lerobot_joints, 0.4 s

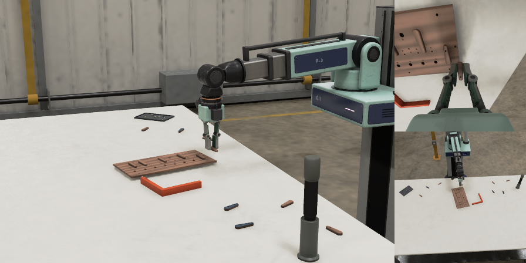R joints -5 86 43 71 0 -86 -92, 618 55 60, -1 0 -100, -99 -13 1, 13. Torso joints 600. Base. Camera 1272 1816 601, -31 -91 -26, -95 33 -1
{"j1.pos": -5.4, "j2.pos": 85.7, "j3.pos": 43.1, "j4.pos": 70.9, "j5.pos": 0.3, "j6.pos": -86.1, "j7.pos": -92.0, "grip.pos": 14, "t1.pos": 600.0, "forward.pos": 0.0, "left.pos": 0.0, "turn_left.pos": 0.0}

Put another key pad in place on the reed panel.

{"j1.pos": -1.7, "j2.pos": 86.3, "j3.pos": 89.2, "j4.pos": 116.4, "j5.pos": 0.0, "j6.pos": -86.4, "j7.pos": -97.7, "grip.pos": 0, "t1.pos": 600.0, "forward.pos": 0.0, "left.pos": -0.2, "turn_left.pos": 0.0}
